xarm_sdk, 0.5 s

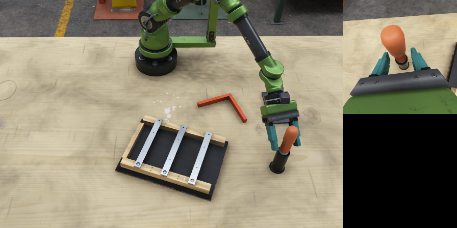R 497 392 121, 78 18 -60, 22 -98 0, 58. Camera 1101 52 983, -64 1 -77, 1 100 0
arm.set_servo_cartesian([496.7, 392.2, 121.3, -179.5, -52.8, 12.3])
arm.set_gripper_position(526)

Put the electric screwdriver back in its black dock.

arm.set_servo_cartesian([442.7, 378.1, 149.4, -179.5, -52.8, 12.3])
